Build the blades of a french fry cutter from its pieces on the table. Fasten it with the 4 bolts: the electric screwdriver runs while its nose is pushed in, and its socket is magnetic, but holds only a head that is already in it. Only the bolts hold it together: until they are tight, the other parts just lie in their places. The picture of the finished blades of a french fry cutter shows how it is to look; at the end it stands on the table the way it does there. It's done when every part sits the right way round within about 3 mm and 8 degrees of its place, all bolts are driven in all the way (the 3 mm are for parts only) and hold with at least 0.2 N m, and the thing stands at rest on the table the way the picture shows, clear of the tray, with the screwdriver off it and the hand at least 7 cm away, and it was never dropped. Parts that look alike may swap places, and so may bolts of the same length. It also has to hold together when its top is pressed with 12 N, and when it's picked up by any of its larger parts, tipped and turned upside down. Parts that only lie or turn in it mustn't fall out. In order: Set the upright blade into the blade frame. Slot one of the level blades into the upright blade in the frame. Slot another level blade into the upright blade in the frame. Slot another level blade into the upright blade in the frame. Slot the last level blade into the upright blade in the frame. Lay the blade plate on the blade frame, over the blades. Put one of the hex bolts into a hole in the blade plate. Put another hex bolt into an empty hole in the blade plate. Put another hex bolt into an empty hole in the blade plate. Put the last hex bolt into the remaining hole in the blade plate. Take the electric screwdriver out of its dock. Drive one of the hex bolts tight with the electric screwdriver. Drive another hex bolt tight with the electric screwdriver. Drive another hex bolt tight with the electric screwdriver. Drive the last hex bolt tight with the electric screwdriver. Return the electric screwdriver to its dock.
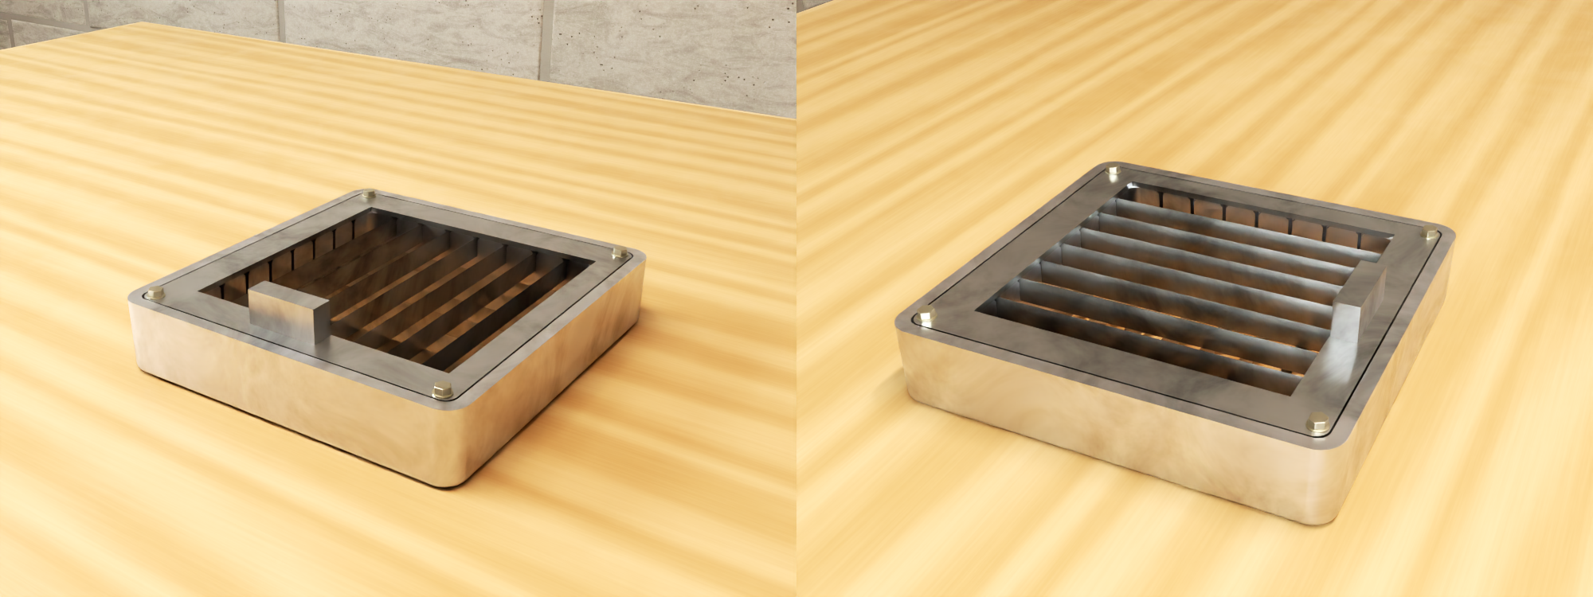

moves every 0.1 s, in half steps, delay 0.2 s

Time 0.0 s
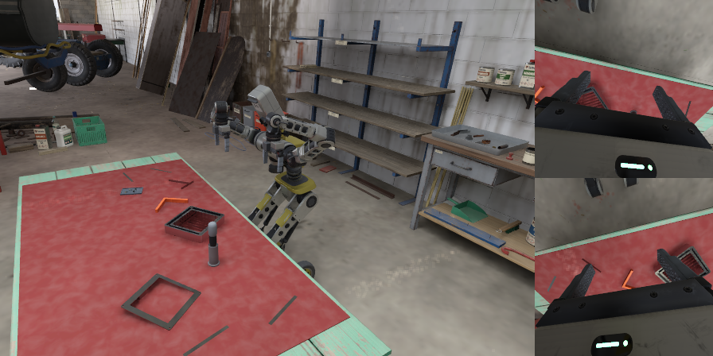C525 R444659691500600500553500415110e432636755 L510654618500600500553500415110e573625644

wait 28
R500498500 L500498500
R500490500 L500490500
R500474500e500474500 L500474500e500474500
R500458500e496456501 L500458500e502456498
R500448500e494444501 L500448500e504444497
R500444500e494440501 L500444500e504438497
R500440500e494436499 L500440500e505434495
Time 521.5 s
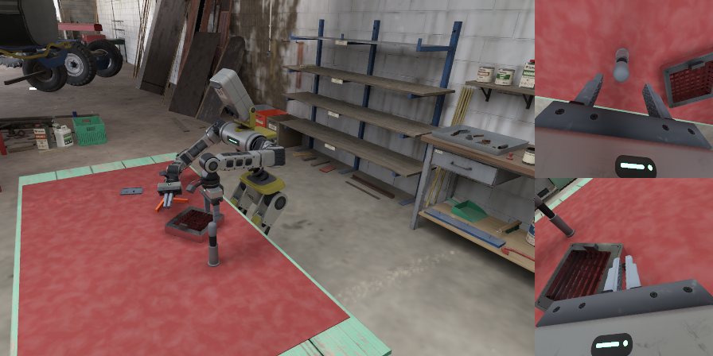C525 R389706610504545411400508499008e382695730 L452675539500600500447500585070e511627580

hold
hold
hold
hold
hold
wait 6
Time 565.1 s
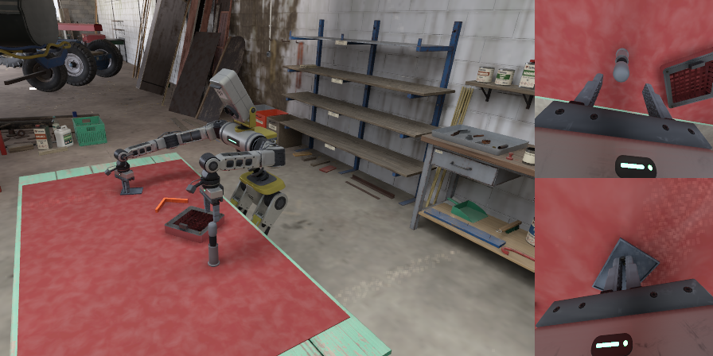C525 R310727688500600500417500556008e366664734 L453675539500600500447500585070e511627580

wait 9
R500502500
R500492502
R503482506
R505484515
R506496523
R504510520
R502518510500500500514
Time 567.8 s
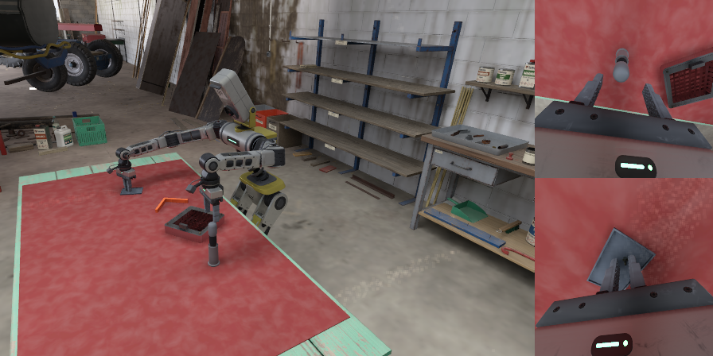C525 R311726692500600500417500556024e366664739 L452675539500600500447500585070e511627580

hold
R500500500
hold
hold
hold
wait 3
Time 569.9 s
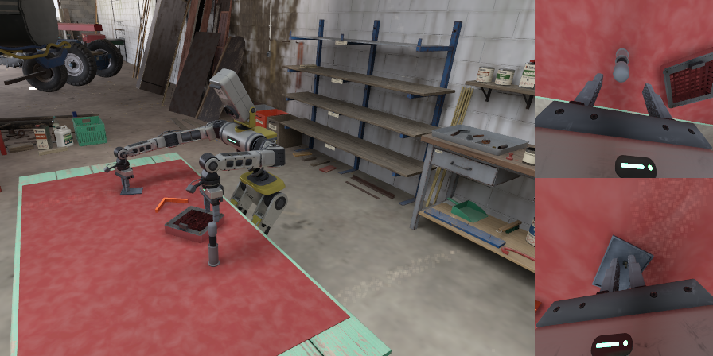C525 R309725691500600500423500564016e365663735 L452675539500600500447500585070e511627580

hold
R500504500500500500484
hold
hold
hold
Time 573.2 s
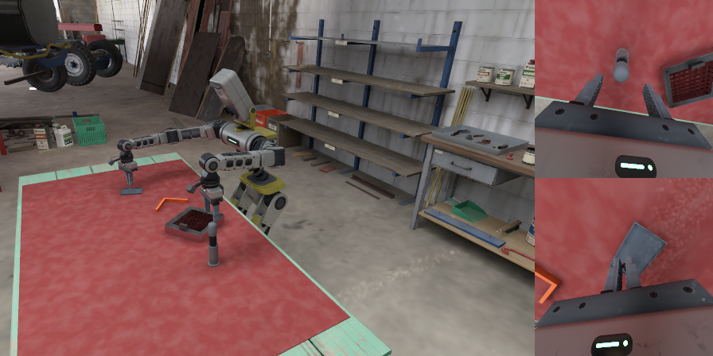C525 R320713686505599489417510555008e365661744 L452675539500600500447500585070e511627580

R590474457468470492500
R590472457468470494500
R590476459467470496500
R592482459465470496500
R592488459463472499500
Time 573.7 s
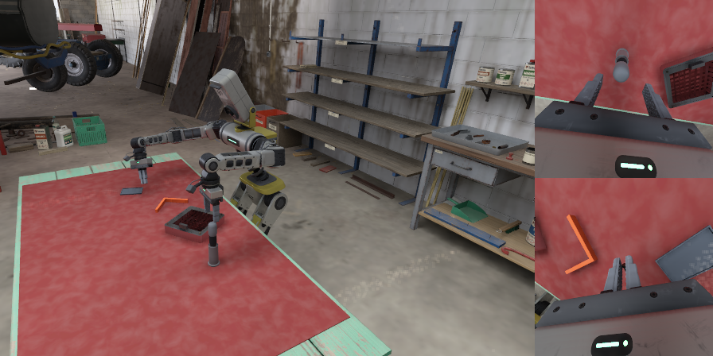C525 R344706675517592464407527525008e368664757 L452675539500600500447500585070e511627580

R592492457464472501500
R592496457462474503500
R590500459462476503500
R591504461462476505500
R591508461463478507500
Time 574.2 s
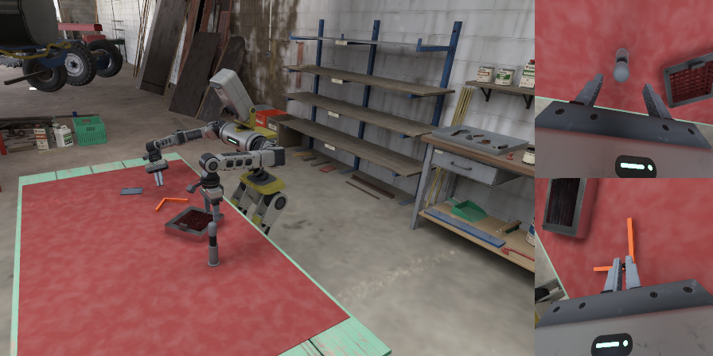C525 R369704664528576441404528490008e372670765 L452675539500600500447500585070e511627580

R591510461461480507500
R593508461461482509500
R585506464463484509500
R576506470467486508500
R559506477475490507500
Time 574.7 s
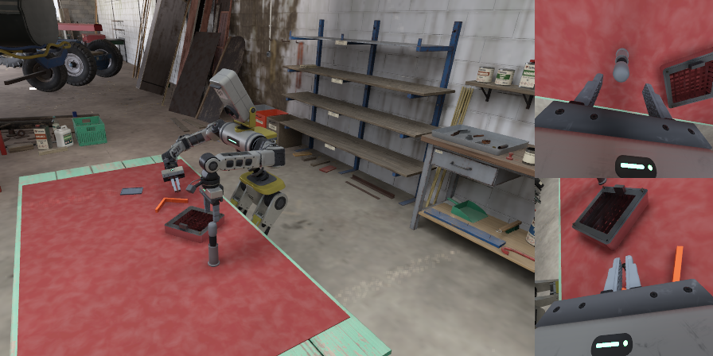C525 R394706653536554424407512464008e377679767 L452675539500600500447500585070e511627580

R540504483483492505500
R523504490489496504500
hold
R502500500
hold
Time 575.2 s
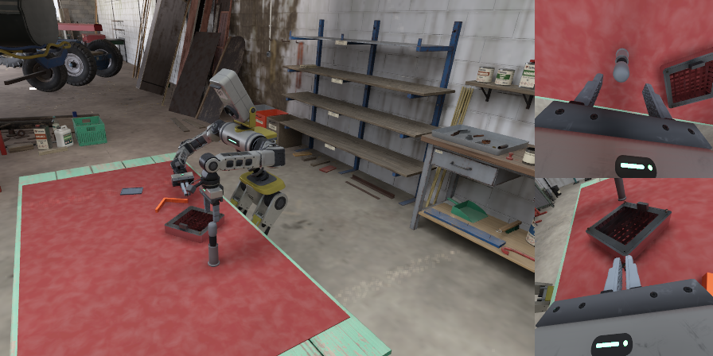C525 R405707648540541418410500456008e381687765 L452675539500600500447500585070e511627580

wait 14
R503500495
R508502486
R513504471
R519506458500498498500
R524508451
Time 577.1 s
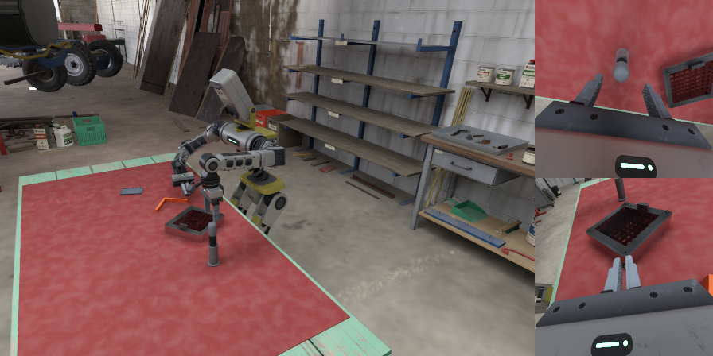C525 R406707647540541418410499456008e381688764 L452675539500600500447500585070e511627580

R524508453
R520508462
R512512476
R507516484
R504518491
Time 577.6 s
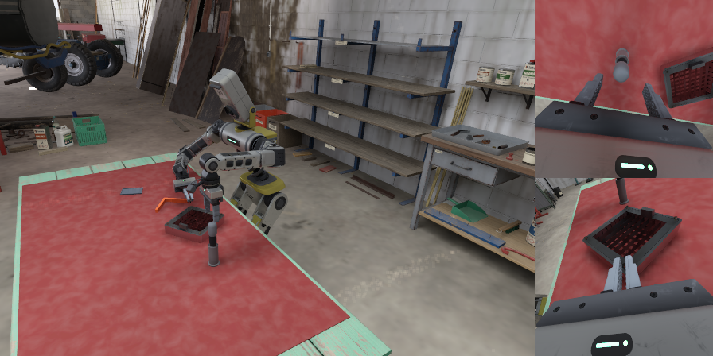C525 R412709635541541418410500455008e381693751 L452675539500600500447500585070e511627580

R503514495
hold
R500502500
hold
hold
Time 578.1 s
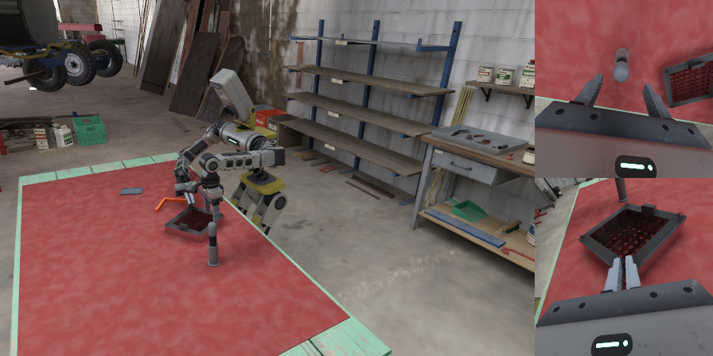C525 R413713632541541418410500456008e382695749 L452675539500600500447500585070e511627580

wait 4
R500502500
R500504500
R500504500
R500504500
R502504500
R502506500
R502508500500500500500
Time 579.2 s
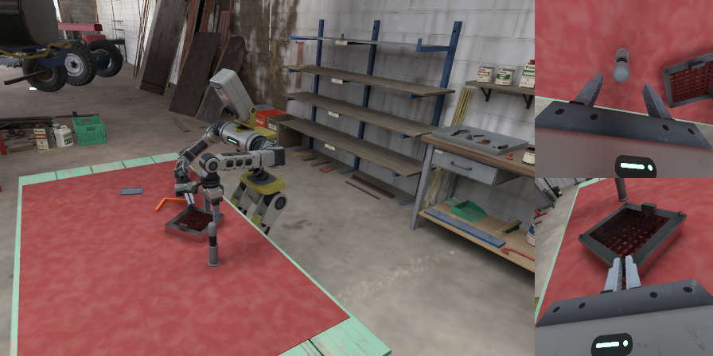C525 R413714632541541418410500456008e383696749 L452675539500600500447500585070e511627580

R500508500
R498502498
hold
R500502498
R502504500
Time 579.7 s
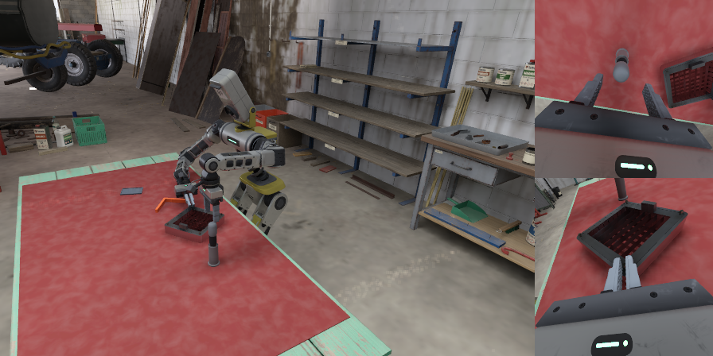C525 R413715632541541418410500456008e383696749 L452675539500600500447500585070e511627580

R504504499
hold
R504504497
R501506496
hold
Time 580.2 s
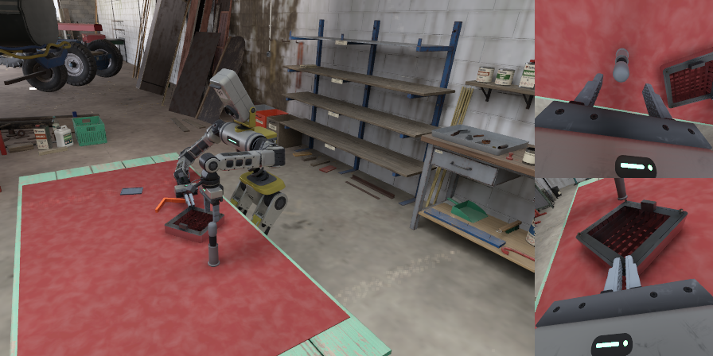C525 R413715632540541418410500456008e383696749 L452675539500600500447500585070e511627580

hold
hold
R503506495
hold
hold
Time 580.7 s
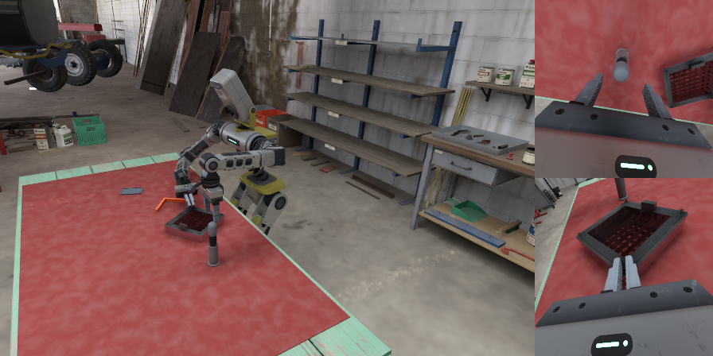C525 R413715632541540418410500456008e383696749 L452675539500600500447500585070e511627580

hold
R502506498
hold
hold
hold
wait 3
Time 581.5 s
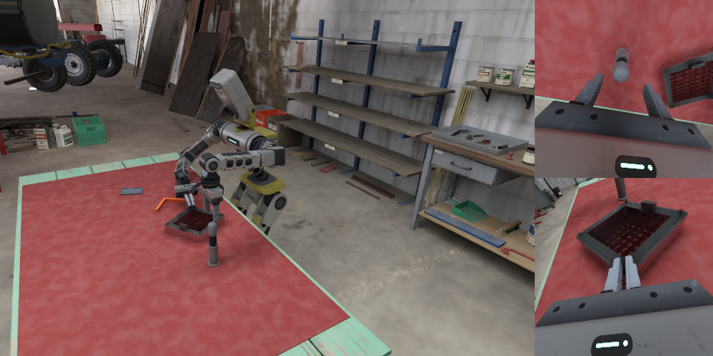C525 R413715632541540418410500456008e383696749 L453675539500600500447500585070e511627580

Re524524500
hold
hold
hold
R502506498500500500514
R502506498502500500509
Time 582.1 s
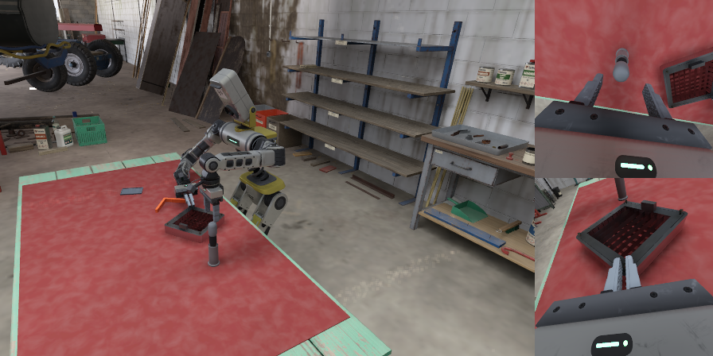C525 R413715632541540418410500456008e386699749 L452675539500600500447500585070e511627580

R502506500502500500500
hold
hold
hold
R498500502
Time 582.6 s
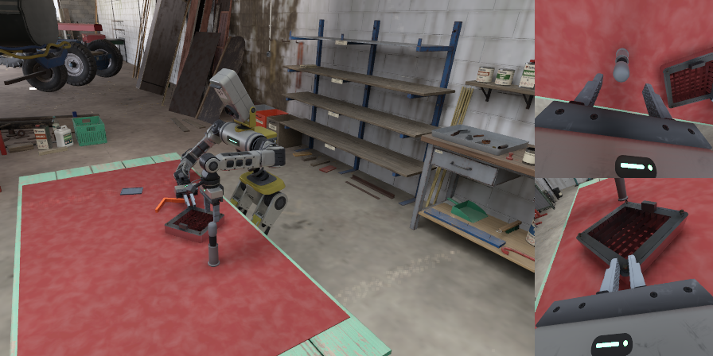C525 R413715632541540418410500456017e386699749 L453675539500600500447500585070e511627580

R497486507
R491474518
R482470536
R479474542
R482482538
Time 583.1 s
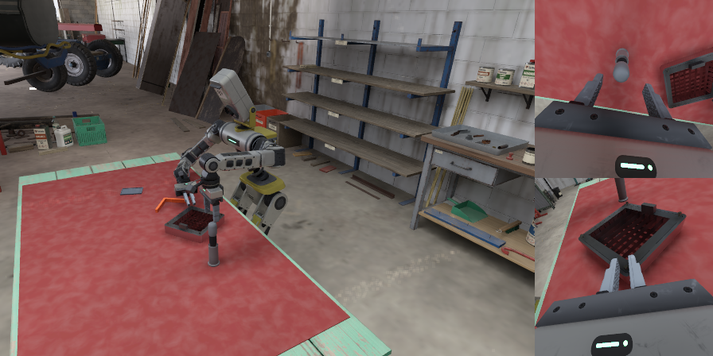C525 R412713634540540418410500456017e385698751 L453675539500600500447500585070e511627580

R489488526
hold
R498500502
hold
R500500500
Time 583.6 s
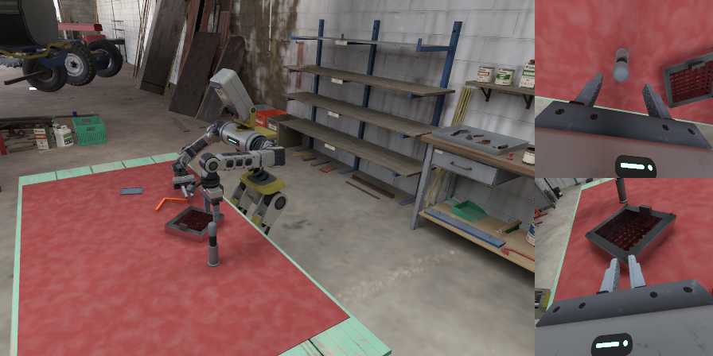C525 R408708642540540418410500456017e383693759 L452675539500600500447500585070e511627580

hold
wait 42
L500502500500500500484
L500514500
L502530498
L503546495
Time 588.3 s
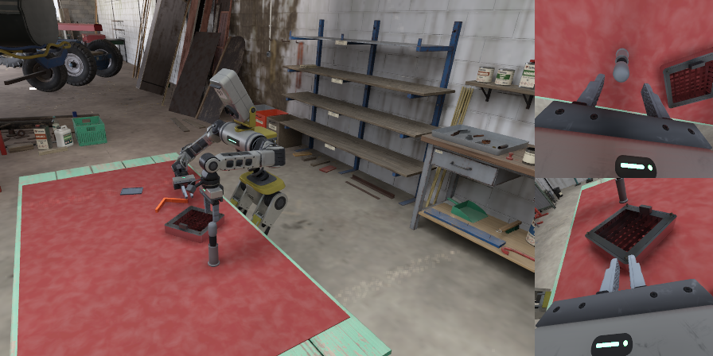C525 R408708642540540418410500456017e383693759 L452675539500600500447500585054e511627580

L505556493
L503554493
L504548497
L502544500
L500542500
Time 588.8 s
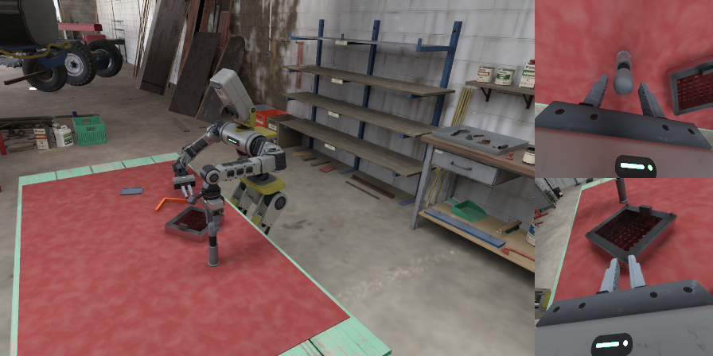C525 R408708642540540418410500456017e383693759 L453687538500600500447500585054e512632579

L498536500
L498528500
L500516500
hold
hold
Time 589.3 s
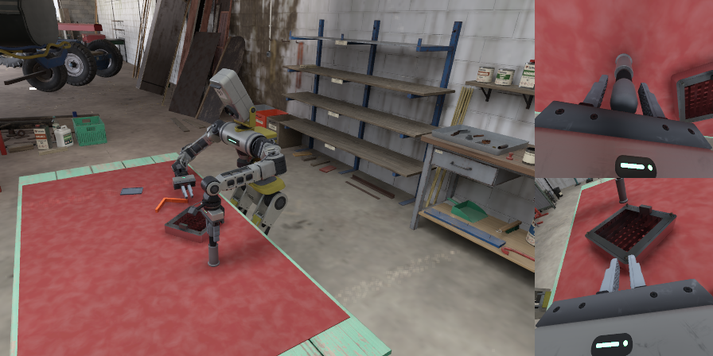C525 R408708642540540418410500456017e383693759 L453697538500600500447500585054e512635578

L500500500500500500460
L500500500500500500460
L500500500500500500460
L500500500500500500490
L500500500500500500490
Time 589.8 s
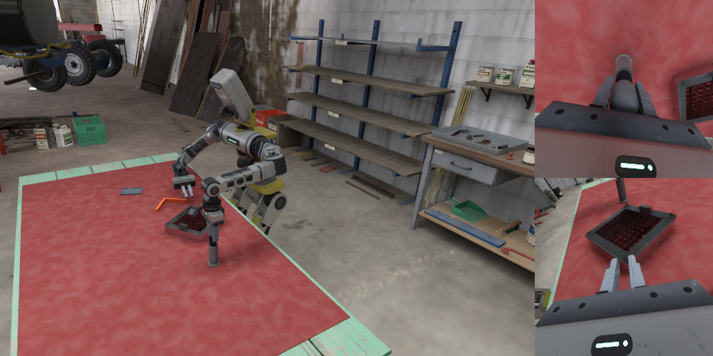C525 R408708642540540418410500456017e383693759 L453698538500600500447500585034e512636578

L500500500500500500490
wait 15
R498500502500500500523 L500498500
R492494514 L500484500
R485488527 L500468500e498482502
R474484549 L500444498
R467482567 L498426498
R463476576 L498416500
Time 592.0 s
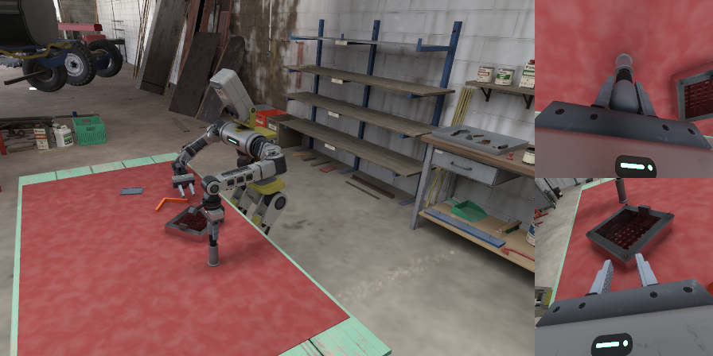C525 R407707645540540418410500456040e383691762 L453695537500600500447500585034e512634578

R462474580 L498416502
R458476583 L499428504
R456478583 L494442511
R457474579 L485468527
R464472570 L474490545
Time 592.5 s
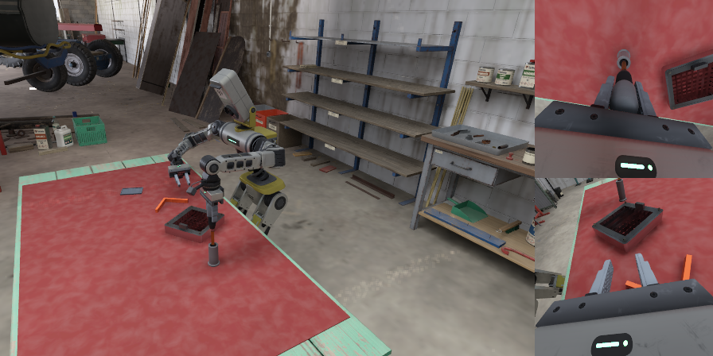C525 R397701666540541418410500456040e385677782 L453675538500600500447500585034e511627580

R473478552 L465504563
R482486536 L457510579e498492502
R491494520 L456518585
L456524583
L458526581
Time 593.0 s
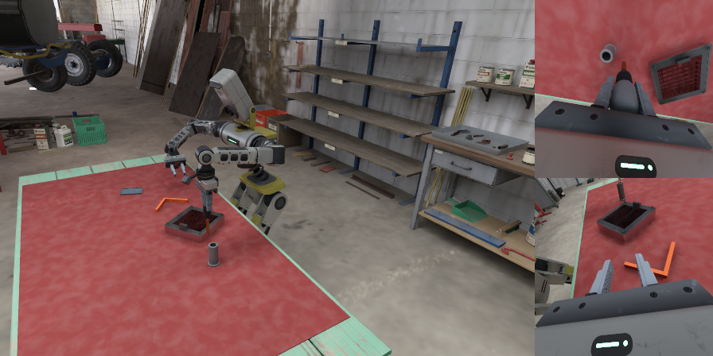C525 R388694682541540418410500456040e389658794 L445672552500600500447500585034e511625580

L461524576
L470522558
L479522538e484496501
L489526518
L495526505
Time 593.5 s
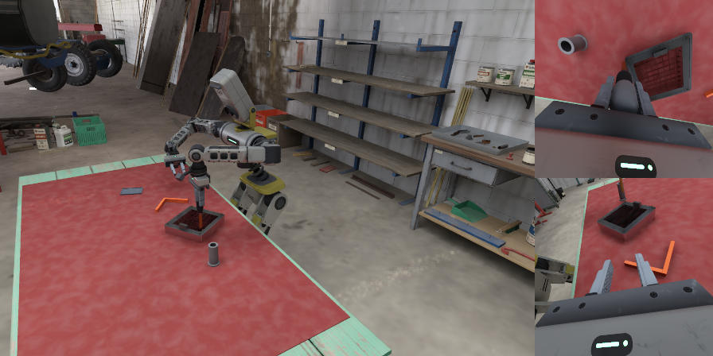C525 R388694683541540418410500455040e389657795 L435679572500600500447500585034e506625580

L500518500
hold
L500498500
hold
hold
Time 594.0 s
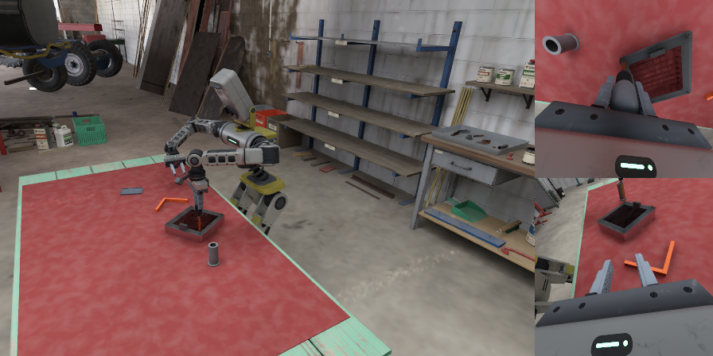C525 R388694683541540418410500456040e389657795 L433684574500600500447500585034e505626580

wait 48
L500502500
L500516500
L500526500
L500522500
L500514500
L500516502
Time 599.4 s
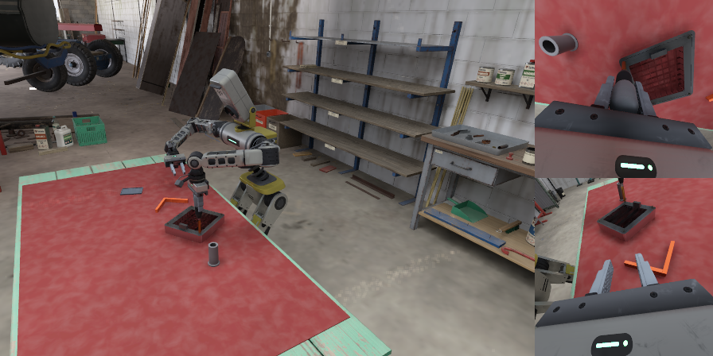C525 R388694683541540418410500456040e389657795 L433687574500600500447500585034e505627580

hold
L502512500
L502514500
L500512500
L500512500
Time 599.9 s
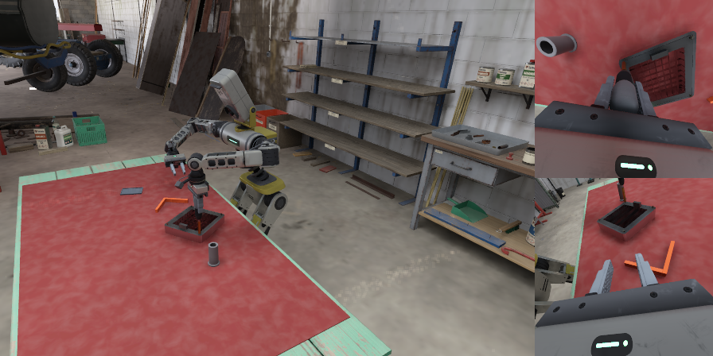C525 R388694683541540418410500456040e389657795 L433689574500600500447500585034e505627580

L500514500
hold
L500514500
L500516500
hold
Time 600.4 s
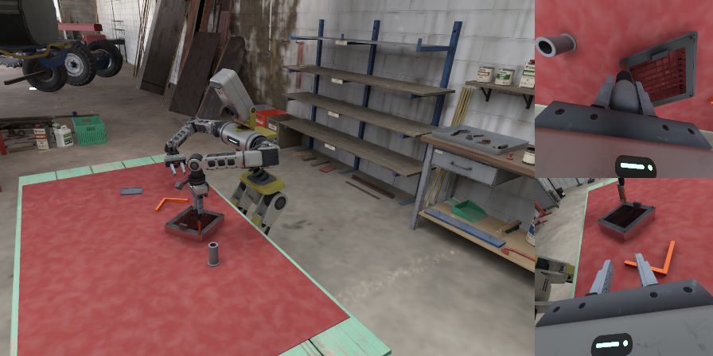C525 R388694683541540418410500456040e389657795 L433689574500600500447500585034e504628579

hold
hold
L502516500
hold
hold
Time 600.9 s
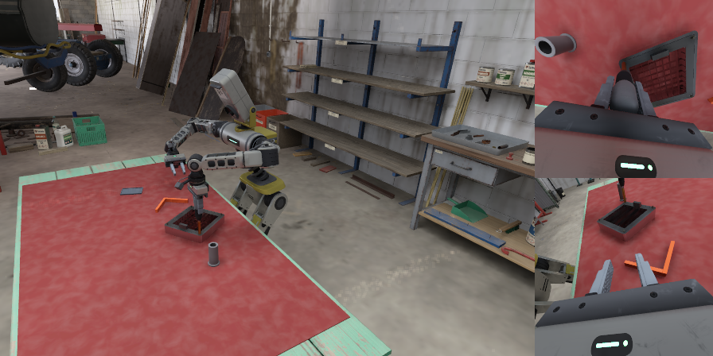C525 R388694683541540418410500456040e389657795 L433689574500600500447500585034e504628579

L500516500
hold
hold
hold
L502516500
